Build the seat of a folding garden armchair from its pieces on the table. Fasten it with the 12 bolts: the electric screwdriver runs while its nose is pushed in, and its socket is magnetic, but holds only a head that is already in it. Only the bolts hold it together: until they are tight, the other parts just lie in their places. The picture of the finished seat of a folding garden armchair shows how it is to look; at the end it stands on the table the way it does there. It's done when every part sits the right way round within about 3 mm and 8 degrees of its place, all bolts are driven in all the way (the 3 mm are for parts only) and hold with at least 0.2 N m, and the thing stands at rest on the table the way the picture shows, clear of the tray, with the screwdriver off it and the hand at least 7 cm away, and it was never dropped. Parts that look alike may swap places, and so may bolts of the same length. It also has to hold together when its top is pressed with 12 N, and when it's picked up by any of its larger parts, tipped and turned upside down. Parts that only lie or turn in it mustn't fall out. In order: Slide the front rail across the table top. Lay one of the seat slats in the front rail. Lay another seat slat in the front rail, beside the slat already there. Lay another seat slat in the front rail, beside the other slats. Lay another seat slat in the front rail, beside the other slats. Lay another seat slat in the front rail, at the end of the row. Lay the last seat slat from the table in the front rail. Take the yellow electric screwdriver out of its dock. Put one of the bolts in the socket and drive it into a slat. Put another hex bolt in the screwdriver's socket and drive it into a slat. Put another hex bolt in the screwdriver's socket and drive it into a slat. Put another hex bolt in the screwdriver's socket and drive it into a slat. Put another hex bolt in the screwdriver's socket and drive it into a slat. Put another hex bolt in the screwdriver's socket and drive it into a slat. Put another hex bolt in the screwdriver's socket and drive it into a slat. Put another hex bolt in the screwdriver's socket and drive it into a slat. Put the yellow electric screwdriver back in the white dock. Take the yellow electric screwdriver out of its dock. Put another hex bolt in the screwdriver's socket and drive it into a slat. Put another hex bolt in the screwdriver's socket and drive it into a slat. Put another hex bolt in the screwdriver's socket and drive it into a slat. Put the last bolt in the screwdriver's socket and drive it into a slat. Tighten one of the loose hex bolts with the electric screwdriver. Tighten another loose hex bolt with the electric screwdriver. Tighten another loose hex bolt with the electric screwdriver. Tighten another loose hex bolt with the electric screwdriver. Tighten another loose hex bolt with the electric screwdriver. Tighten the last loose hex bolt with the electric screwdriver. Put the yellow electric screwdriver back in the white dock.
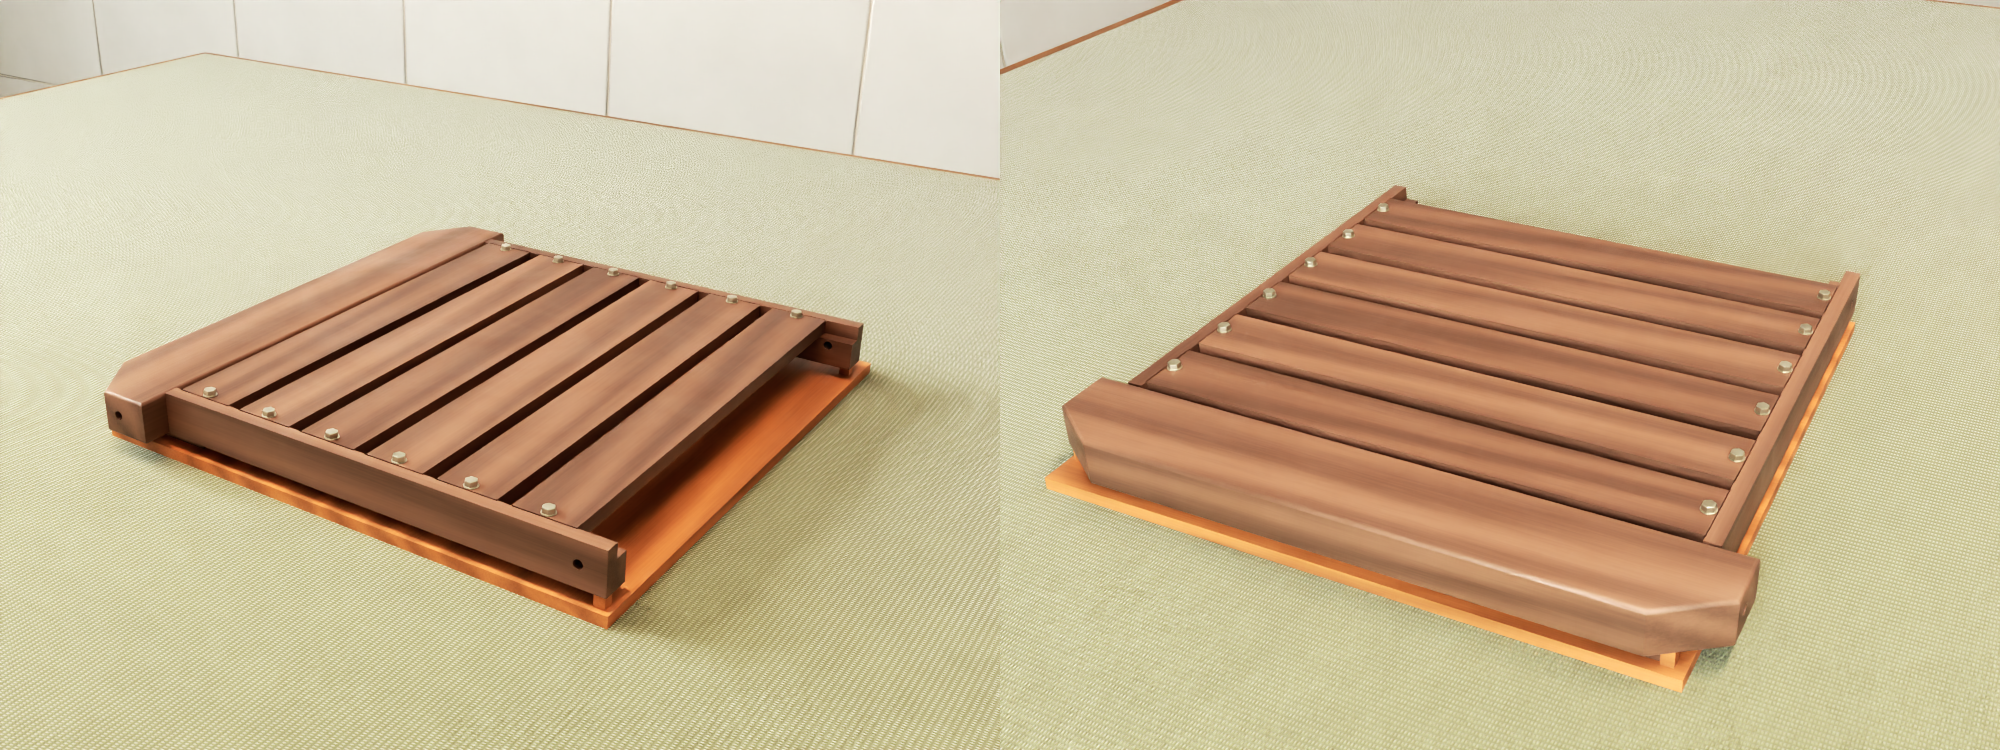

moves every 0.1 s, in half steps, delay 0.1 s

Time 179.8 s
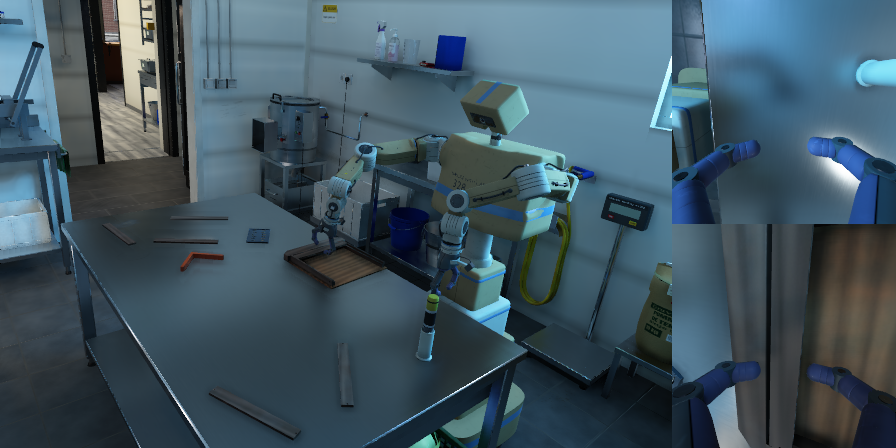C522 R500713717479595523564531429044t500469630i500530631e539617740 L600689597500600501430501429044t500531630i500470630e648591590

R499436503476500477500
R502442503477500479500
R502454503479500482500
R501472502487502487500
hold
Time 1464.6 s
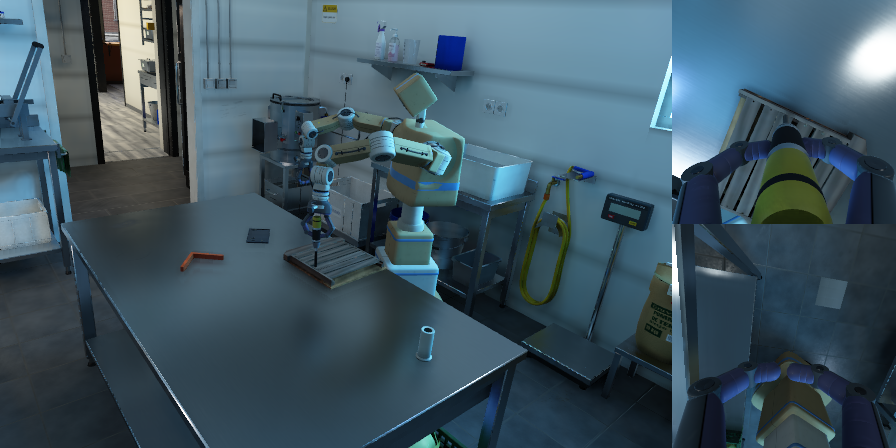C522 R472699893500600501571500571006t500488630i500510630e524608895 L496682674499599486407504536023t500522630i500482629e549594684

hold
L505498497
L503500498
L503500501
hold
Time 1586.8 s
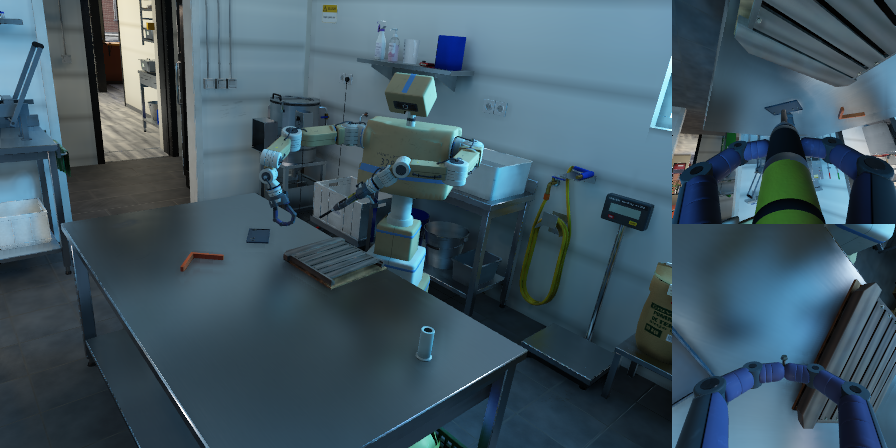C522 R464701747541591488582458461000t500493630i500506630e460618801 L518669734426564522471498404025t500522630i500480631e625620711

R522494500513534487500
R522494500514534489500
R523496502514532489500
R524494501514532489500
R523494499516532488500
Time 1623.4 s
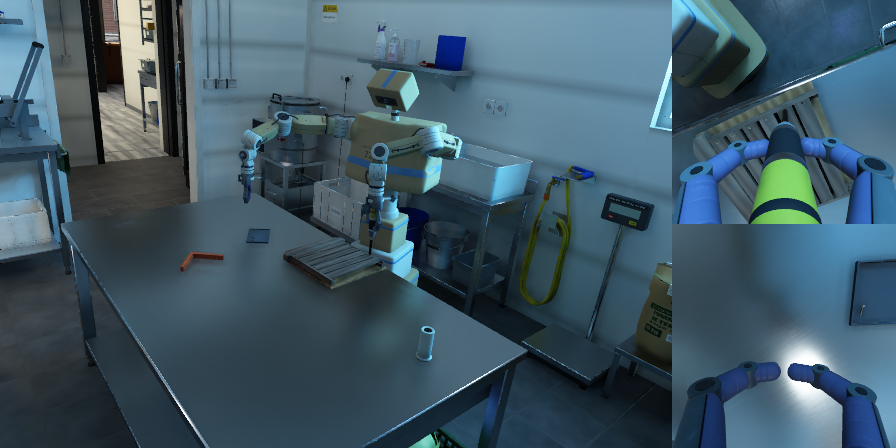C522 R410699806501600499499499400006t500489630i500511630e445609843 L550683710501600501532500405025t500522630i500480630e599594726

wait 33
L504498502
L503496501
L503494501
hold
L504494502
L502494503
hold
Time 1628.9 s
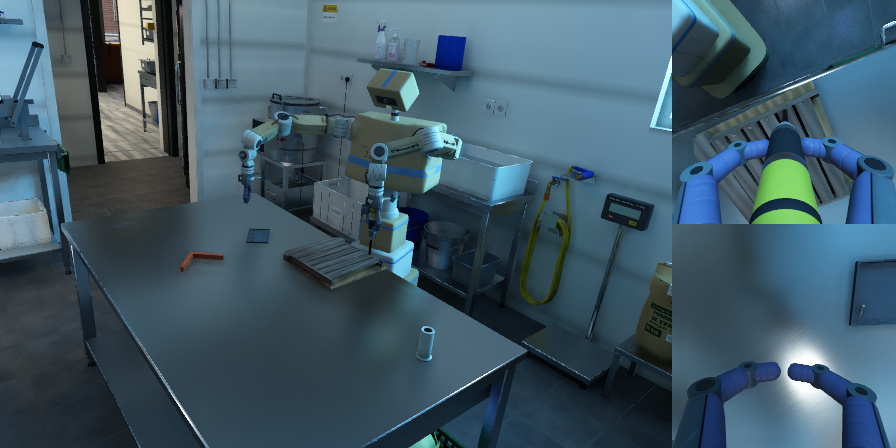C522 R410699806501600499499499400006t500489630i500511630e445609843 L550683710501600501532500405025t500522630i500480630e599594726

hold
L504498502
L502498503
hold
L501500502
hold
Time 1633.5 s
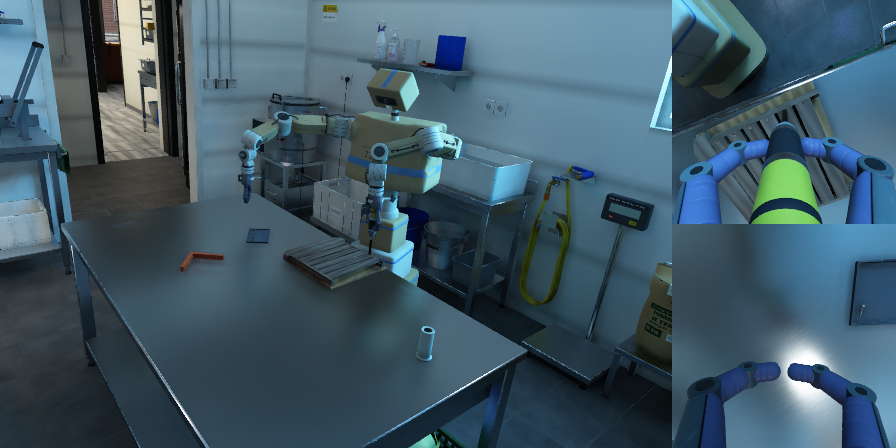C522 R410699806501600499499499400006t500489630i500511630e445609843 L550683710501600501532500405025t500522630i500480630e599594726

L504506502
L504506500
L504506500
hold
hold
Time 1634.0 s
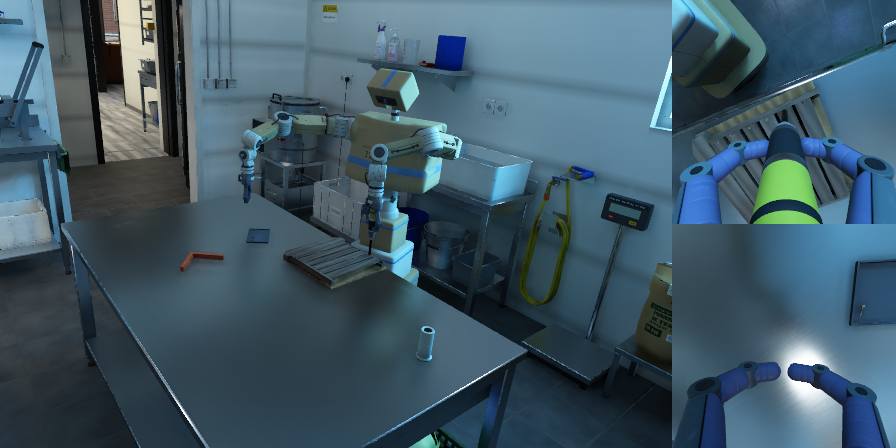C522 R410699806501600499499499400006t500489630i500511630e445609842 L550684710500600501532500405025t500522630i500480630e599595726

hold
hold
hold
hold
L504504502
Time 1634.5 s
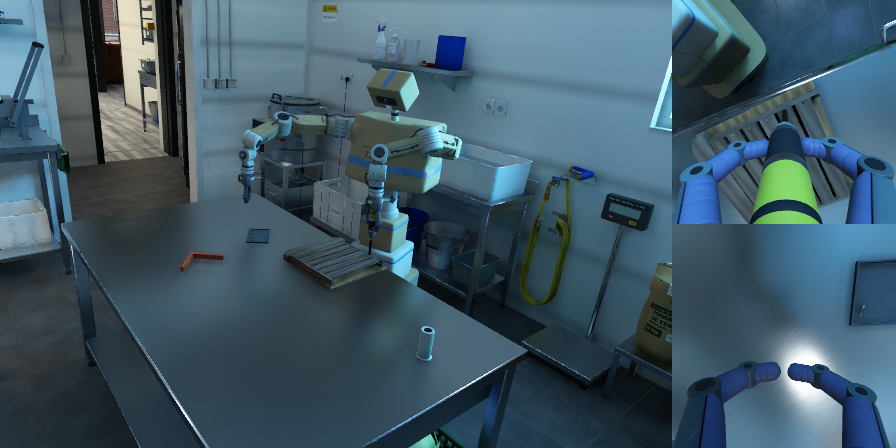C522 R410699806501600499499499400006t500489630i500511630e445610842 L550684710500600501532500405025t500522630i500480630e599595726

hold
hold
hold
hold
hold
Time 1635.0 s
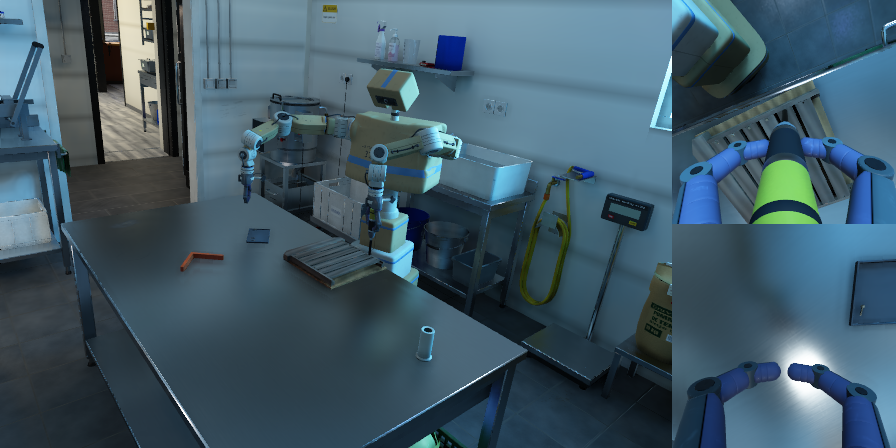C522 R410699806501600499499499400006t500489630i500511630e445610842 L550684710501600501532500405025t500522630i500480630e599595726

hold
hold
hold
hold
hold
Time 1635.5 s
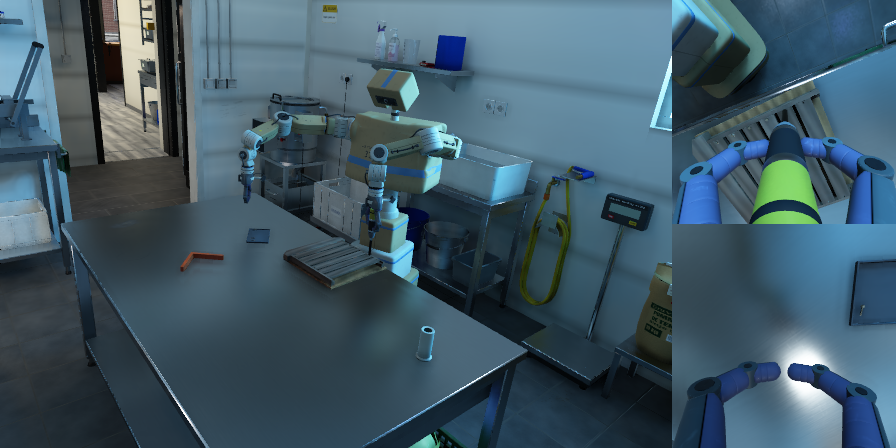C522 R410699806501600499499499400006t500489630i500511630e445609842 L550684710501600501532500405025t500522630i500480630e599595726

hold
hold
hold
hold
hold
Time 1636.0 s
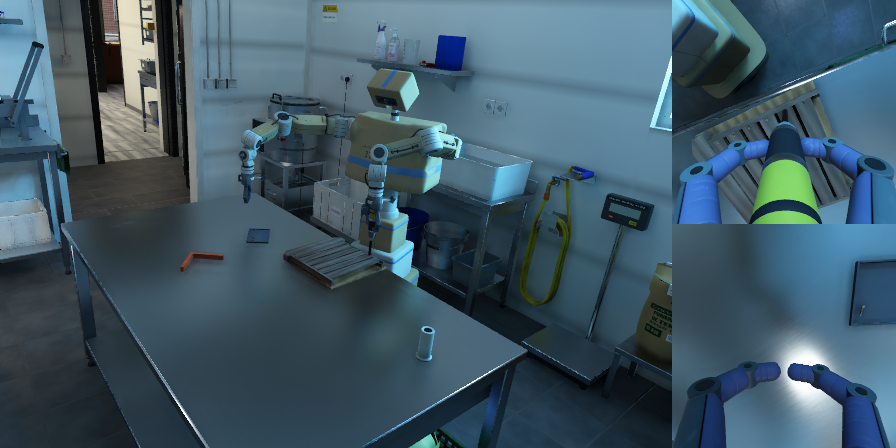C522 R410699806501600499499499400006t500489630i500511630e445609842 L550684710501600501532500405025t500522630i500480630e599595726

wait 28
Li500531479
hold
hold
hold
hold
hold
L506502501500496500500
L506500501500492500500
L504500500500490500500
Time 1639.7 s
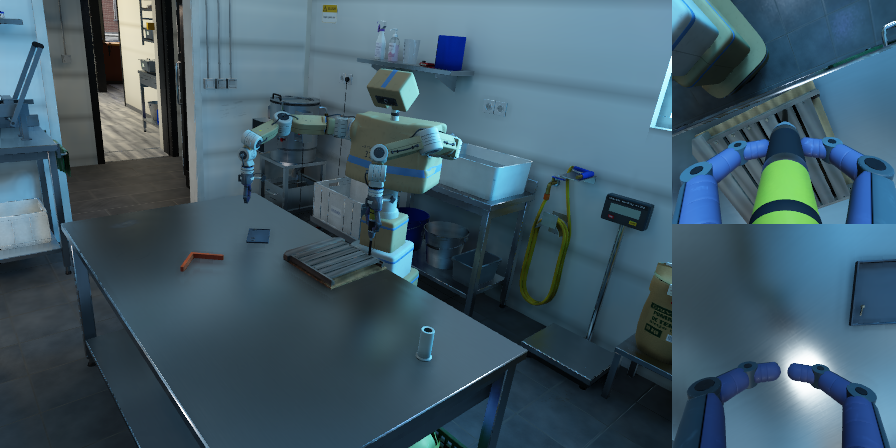C522 R410699806501600499499499400006t500489630i500511630e445609842 L550684710501600501532500405025t500522630i500480630e599595726

L504498500500492500500
hold
L504496502500500500500
L504496502
L504494502500494500500
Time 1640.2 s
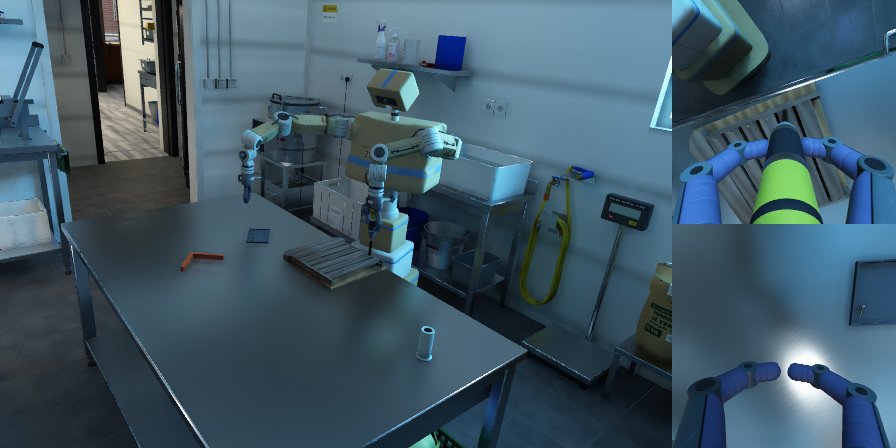C522 R410699806501600499499499400006t500489630i500511630e445609843 L550684710501600501537501407025t500522630i500480630e599595726

L506492501
L506490501500502500500
L503488501498506501500
L501486502498502501500
L498488501500498500500
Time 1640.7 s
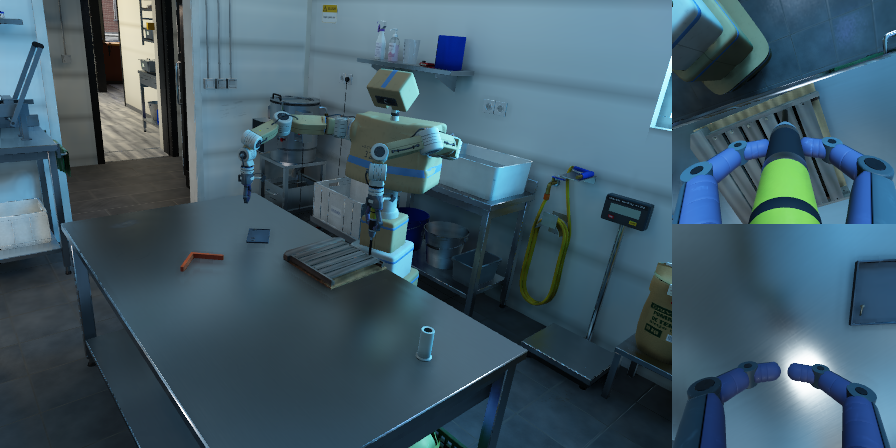C522 R410699806501600499499499400006t500489630i500511630e445609843 L550683710500600501537501407025t500522630i500480631e599594726

L494488499
hold
L500494500
hold
hold
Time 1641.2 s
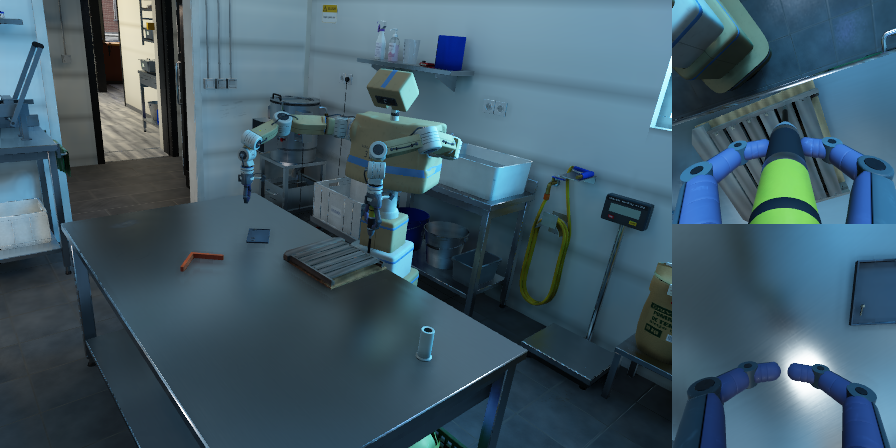C522 R410699806501600499499499400006t500489630i500511630e445609843 L549681709501600501538501407025t500522630i500480631e598594727

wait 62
Li500531478
hold
hold
hold
hold
hold
hold
hold
hold
hold
hold
hold
hold
hold
hold
hold
hold
hold
hold
hold
hold
hold
hold
hold
hold
L504492502
L504480502
L504464502
L504452502
L506448501
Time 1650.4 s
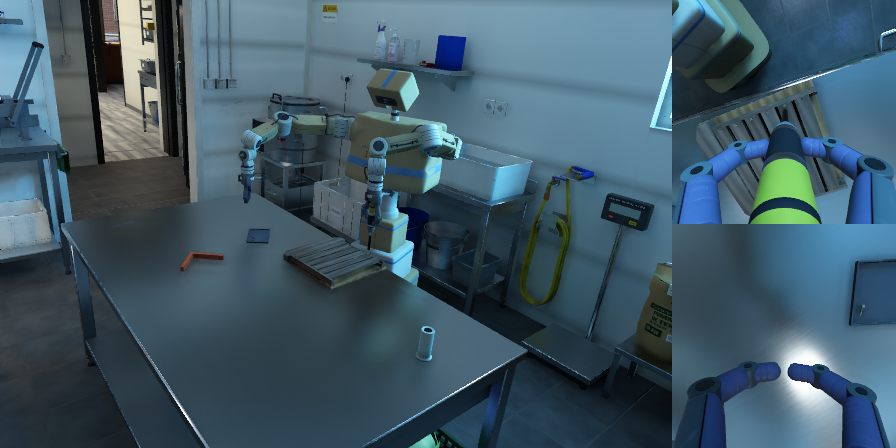C522 R410699806501600499499499400006t500489630i500511630e445609843 L549677709500600501538501407025t500522630i500480631e598592727

L504456502
L504468502
L504484502
hold
L506496501
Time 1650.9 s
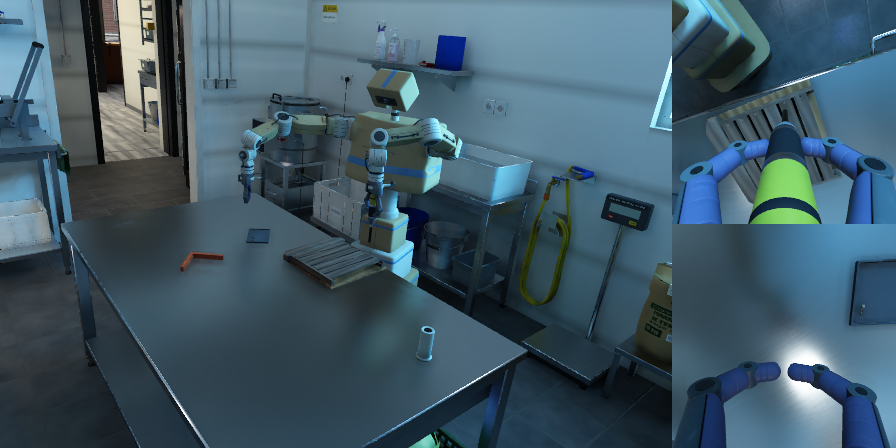C522 R410699806501600499499499400006t500489630i500511630e445609843 L549669709500600501538501407025t500522630i500480631e598587729

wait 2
B500500503
B500500515
B501499532
B501499548
B501499559
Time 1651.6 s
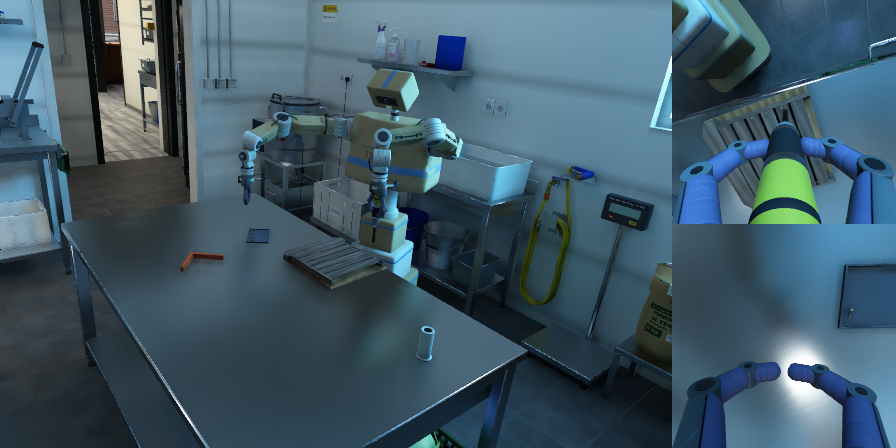C522 R411699798501600499503499400006t500489630i500511630e445609836 L554669708501600501542501409025t500522630i500480631e602587730

B502499568
B502499568
B501499564
B501499554
B501499540
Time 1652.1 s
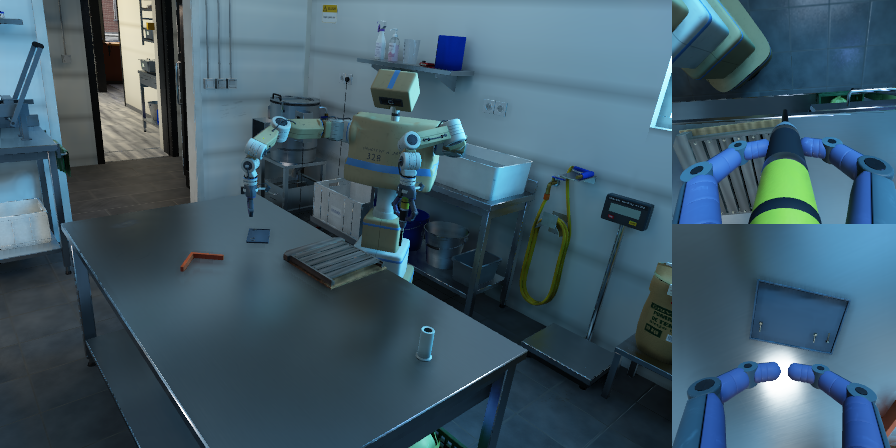C522 R422699760501600500526499403006t500489630i500511630e446609806 L582669705500600501561501421025t500522630i500480631e624587738

B501500522
hold
hold
hold
hold
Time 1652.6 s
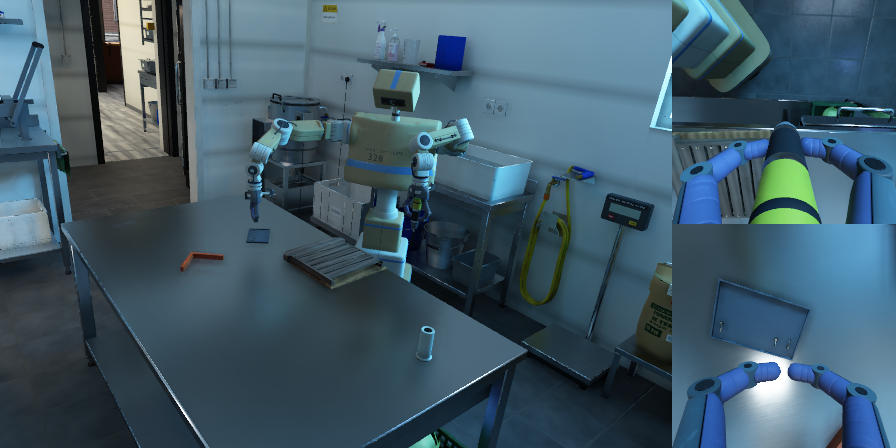C522 R427699748501600500533499406006t500489630i500511630e448609795 L591669706500600501567501426025t500522630i500480631e630587741

hold
hold
hold
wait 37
R500510507496502500500 L489496509500504504500
R493532512489504498500 L471496518500512512500
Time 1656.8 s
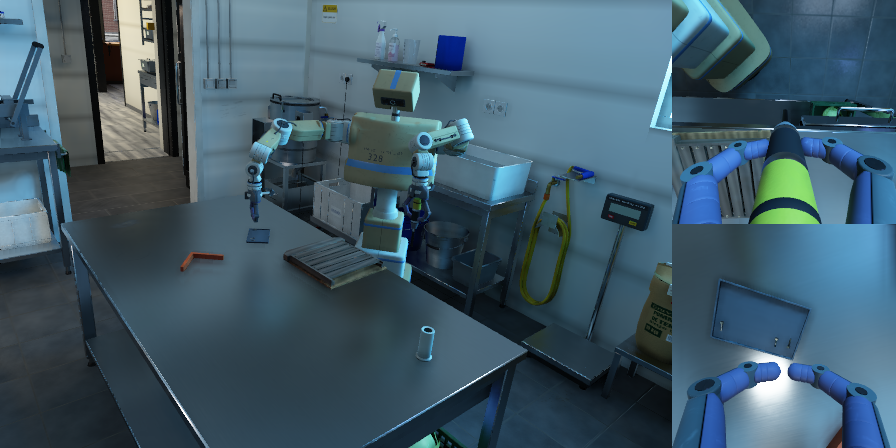C522 R427699748501600499533499406006t500489630i500511630e448609796 L591669706500600501567501426025t500522630i500480631e630587741

R489550516487506494500 L448496531501520521500
R487558517487508494500 L428496539500526526500e510504496
R491554513489506498500 L421496543499528529500
R495548508492504498500 L417498545499528532500
R500540504 L417498545497530533500
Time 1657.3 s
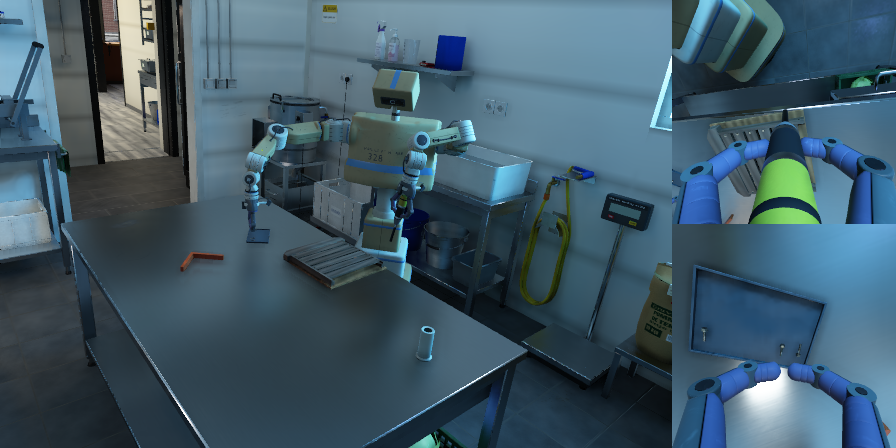C522 R424713751504599490528489405006t500489630i500511630e444617802 L573669714480598503549513414025t500522630i500480631e633588740

R504534502 L418496543494528532500
R504524502498500501500 L420496542494528532500
L418496543493528533500
L418496543490526533500
L416496544488526534500e485530495
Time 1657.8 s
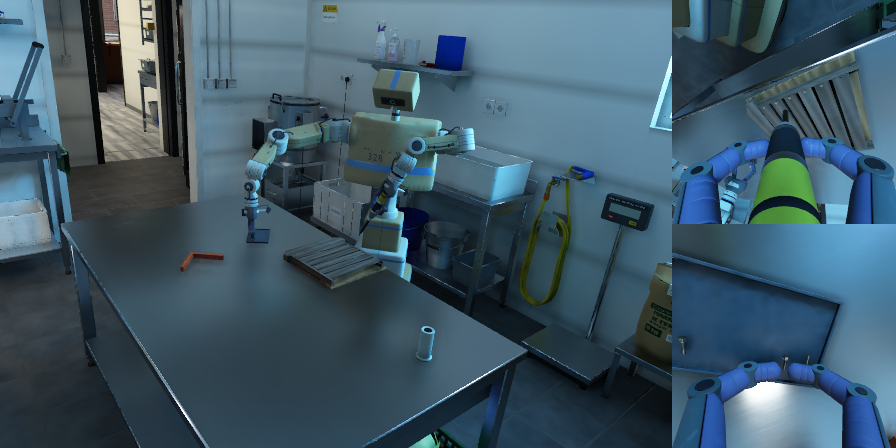C522 R424720751504599488527487405006t500489630i500511630e444622802 L550669725455589507521518404024t500522630i500480631e634594738

L417496545488526534500
L416496544486524535500
L415496545485524533500
L418494543483522532500
L431494537485518529500
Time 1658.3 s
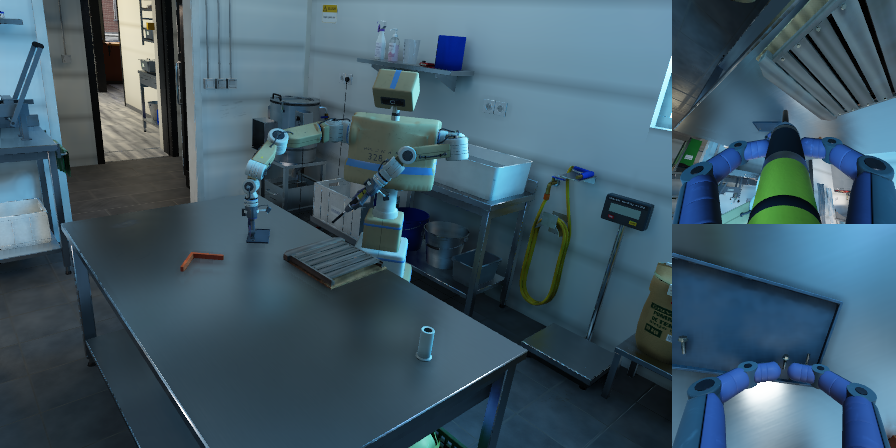C522 R424720751504599488527487405006t500489630i500511630e444622802 L527669736434574510495509400024t500522630i500481631e629603737

L448496526488512522500
L469498515492508514500
L488496508
L500496504499500503500
hold
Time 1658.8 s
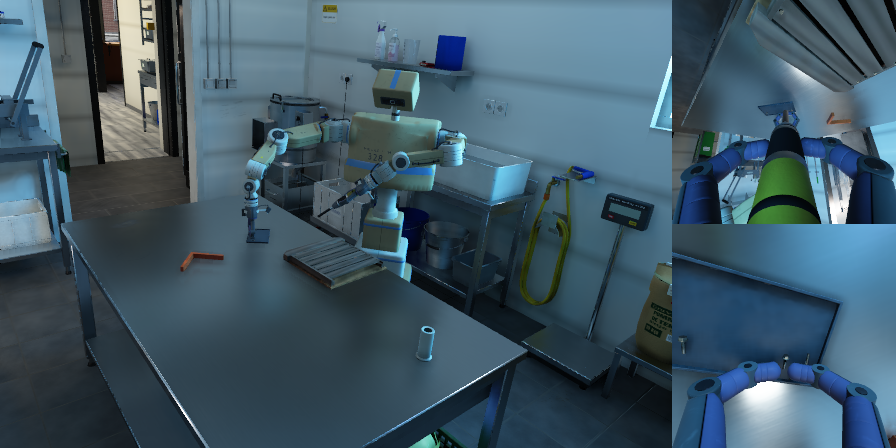C522 R424720751504599488527487405006t500489630i500511630e444622802 L517669741425565511486500401024t500522630i500481631e624609738

hold
L503496501
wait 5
R504500502
R504502502
R504504502
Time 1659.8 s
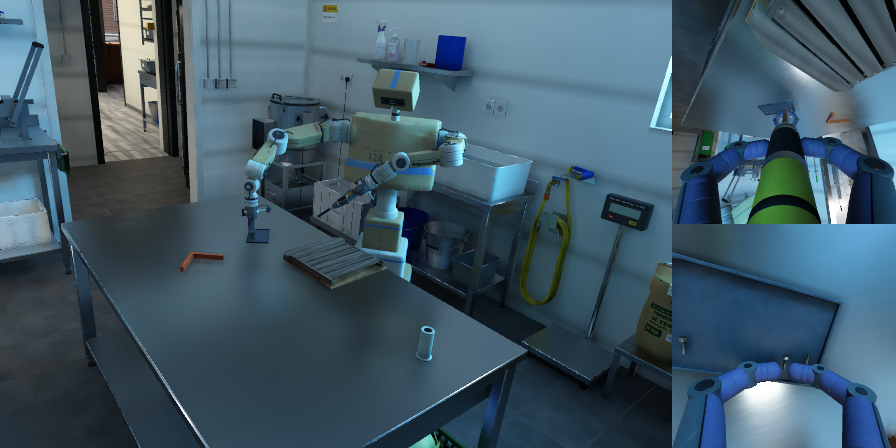C522 R424721751504599488527487405006t500489630i500511630e444622802 L517669741425565510486500401024t500522630i500481631e624609738

R504502502
R504500502
R504500502t500504501i500495500
R503500505
R503498505t500504501i500495500
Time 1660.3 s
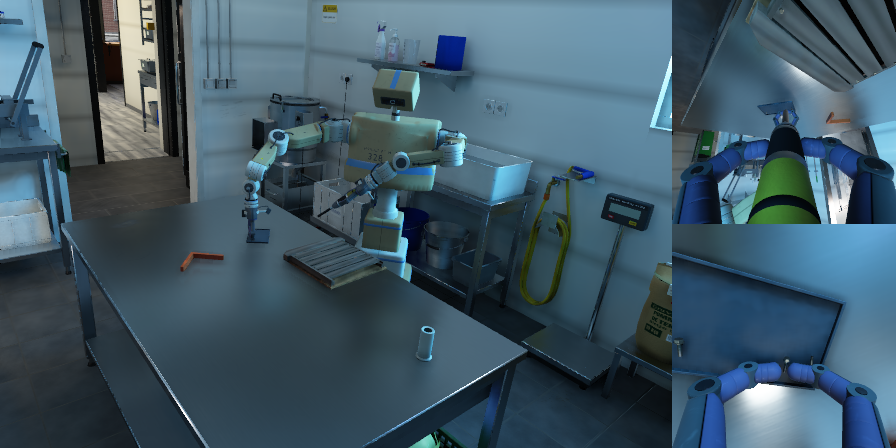C522 R424722751504599488527487405004t500490629i500511630e445623802 L517669741425565510486500401024t500522630i500481631e624609738

R503498508t500503501i500496500
Rt500499500i500498499
R503498508501500502500t500500499i500495497
R503498508504500502500
R501498509506500501500t500502499i500494497
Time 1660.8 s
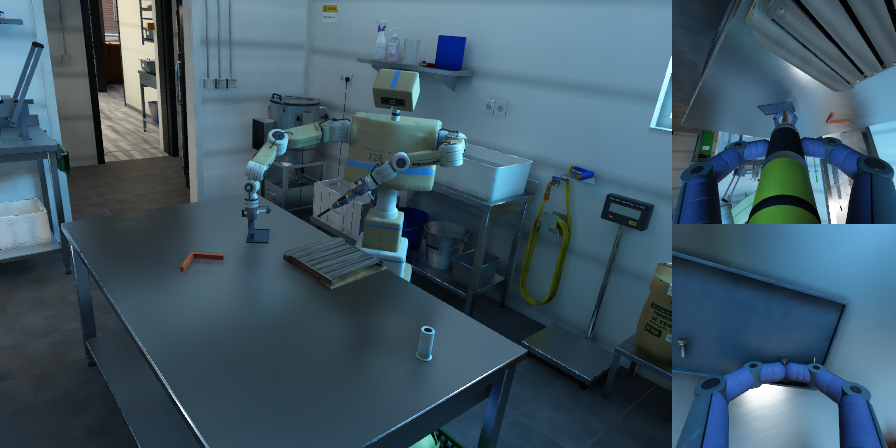C522 R424722752504599488527488405000t500493629i500507631e444623802 L517669741425565510486500401024t500522630i500481631e624609738

R501498509508500502500
R501498509509500504500i500495498
R501498509509500504500
R503498508509500504500
R501498509509500504500t500502499i500496498
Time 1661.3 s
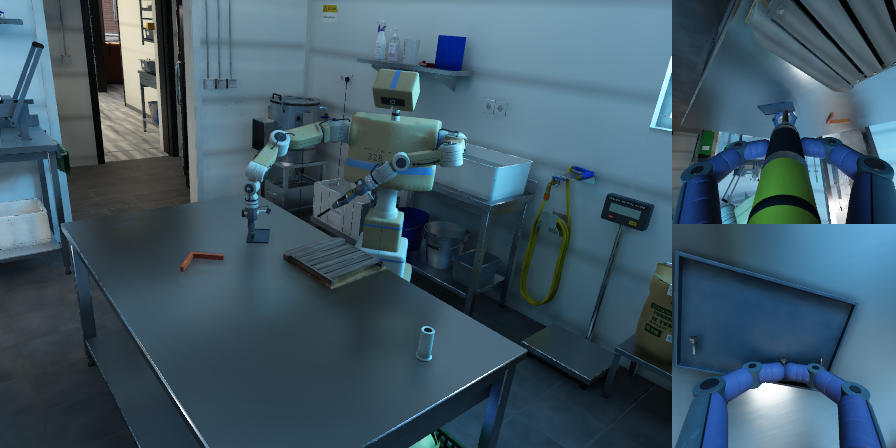C522 R423722753502600495528495404000t500493629i500507630e447623798 L517669741425565510487500401024t500522630i500481631e624609738

R503498508t500501499i500498499
Rt500499500i500501500
Rt500497500i500503500
hold
hold
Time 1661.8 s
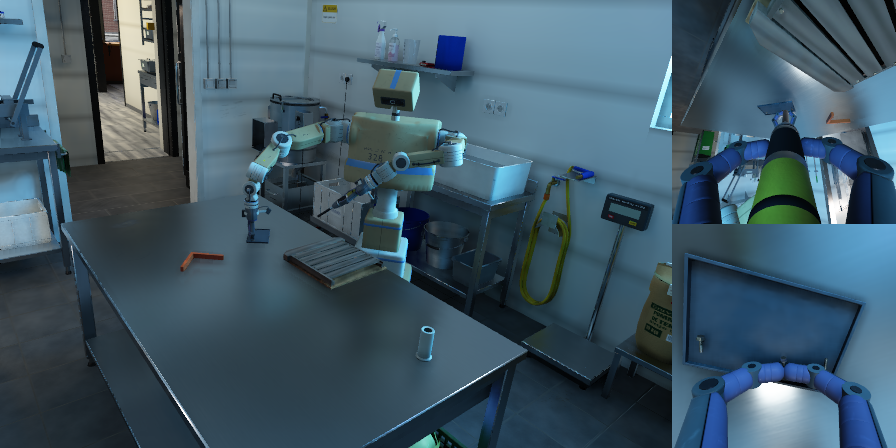C522 R423722754501600499528499404000t500492629i500507630e449624796 L517669741425565510486500401024t500522630i500481631e624609738

Rt500504501i500496501
Rt500504501i500496501
hold
Rt500499500i500499499
Rt500501498i500496497
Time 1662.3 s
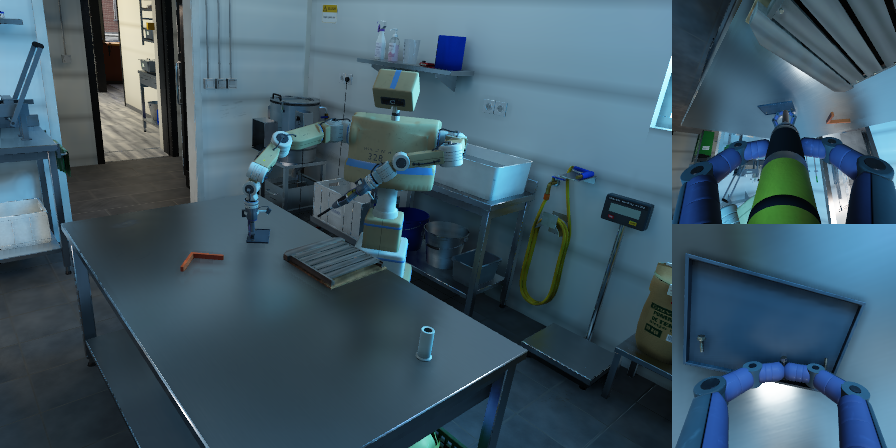C522 R423722754501600499528499404000t500493630i500507631e449624796 L517669741425565510486500401024t500522630i500481631e624609738

hold
Rt500503499
Ri500496498
hold
hold
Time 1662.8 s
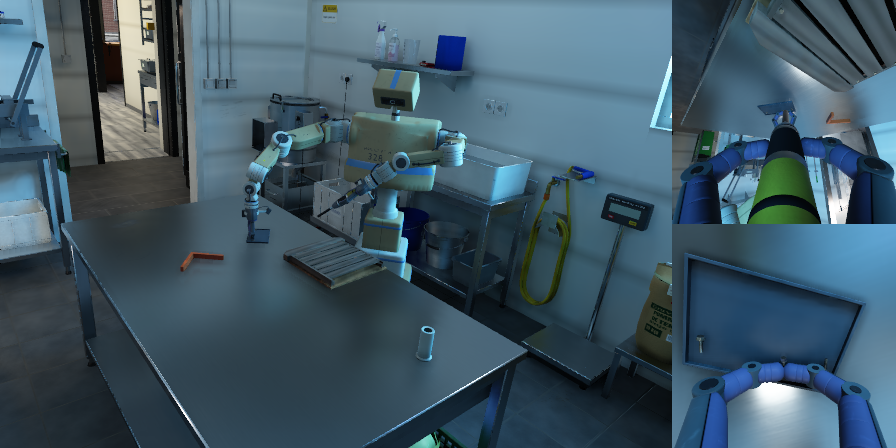C522 R423722754501600499528499404000t500493629i500507630e449624796 L517669741425565510486500401024t500522630i500481631e624609738

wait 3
Re526552481
R505496504
R511498524
R508490516
R506480506
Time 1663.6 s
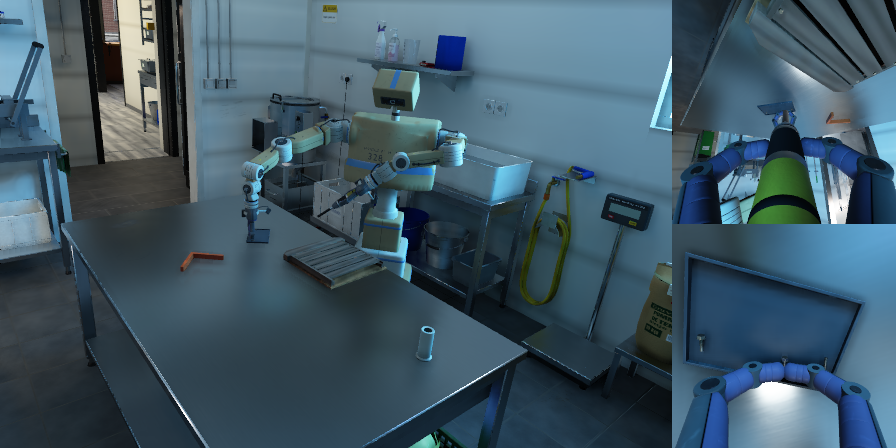C522 R423721754501600499528499404000t500493630i500507630e450630796 L517669741425565510486500401024t500522630i500481631e624609738

R507474503
R505472504
R505476504
hold
hold
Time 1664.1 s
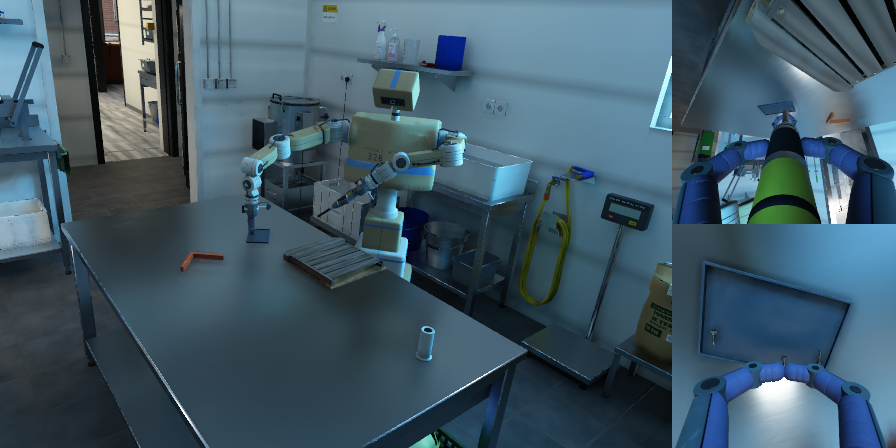C522 R423717754501600499528499404000t500493630i500507630e448627798 L517669741425565510486500401024t500522630i500481631e624609738

hold
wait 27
R511486502501502497500
R523470499499506491500
R538454497499510484500e496474498
R548446498499512479500 Le494494502
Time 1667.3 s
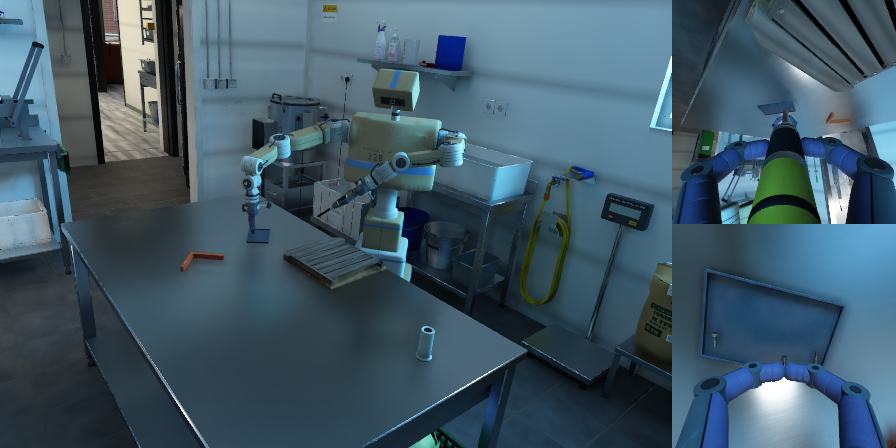C522 R424714754504600499526498403000t500493630i500507630e448625797 L517669741425565511486500401024t500522630i500481631e624609738

R557448500499514477500e494470502
R566456496499514477500
R574472498501514476500e495490503
R576476492501514476500
R577486491501512476500e501492497
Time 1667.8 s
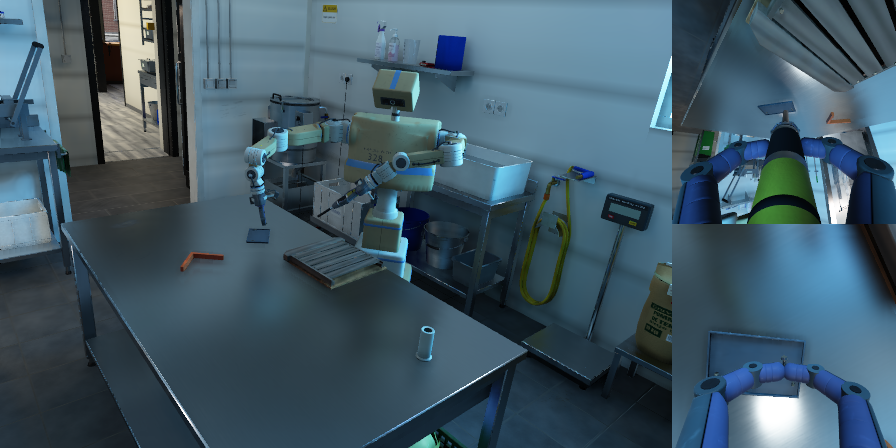C522 R439703752522597496513493401000t500493629i500506630e445619801 L517669741425565510486500401024t500522630i500481631e624609738

R579490490501512476500e501494497
R576490492501512476500
R577488494503512475500
R577490494503512475500 L502498503503498501500
R577488491503512475500e503512498 L497498502509492499500
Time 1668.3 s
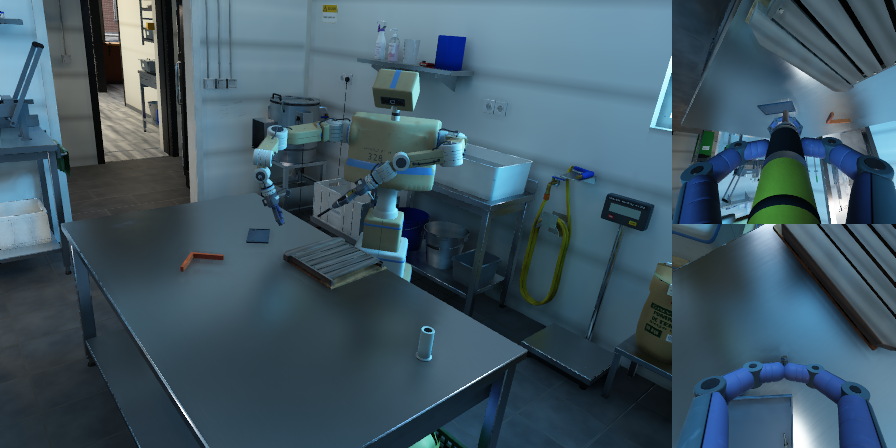C522 R459701748542591494500494400000t500493629i500506630e444618802 L517669741425565510486500401024t500522630i500481631e624609738

R576488489504512476500 L491502501517486496500
R575488490504512476500 L487504501521482496500
R568490495505510478500 L487506501522482498500
R557492497503508482500 L485508502524480497500
R539494499501506487500 L482508502519482497500
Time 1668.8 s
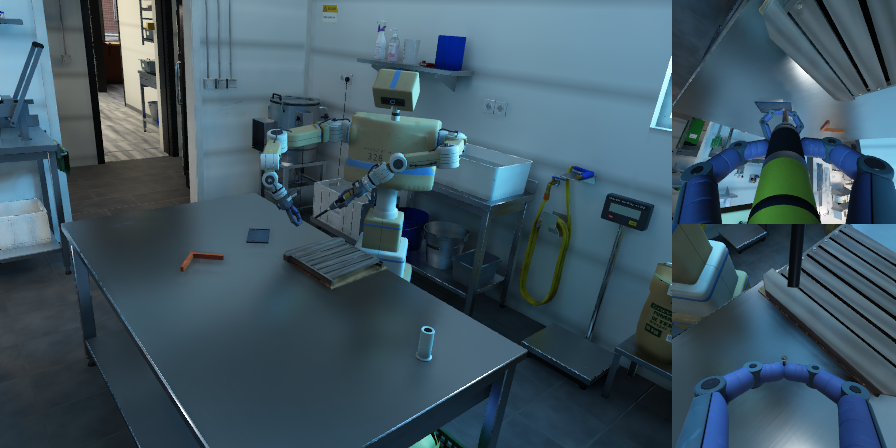C522 R478699745559580492489499401000t500493629i500506630e444622802 L514671741425565511499515401024t500522630i500481631e621612739

R518496503 L482512505512490497500
L486510504506494498500
R504498502 L495504503
L501498502
hold
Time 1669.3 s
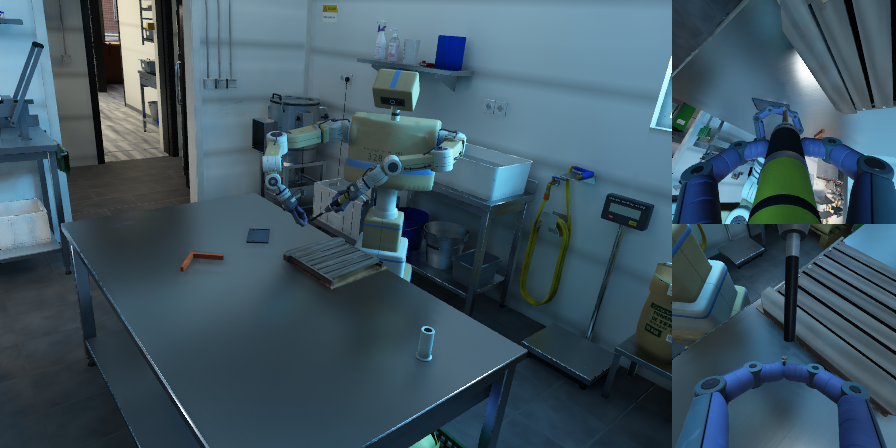C522 R483698745563577491486500401000t500493629i500506630e444624803 L509674741425566511508526404024t500522630i500481631e616615741

hold
hold
hold
hold
hold
hold
hold
Li500530477
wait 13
L501498502
L498502504
L497504507
L497504507
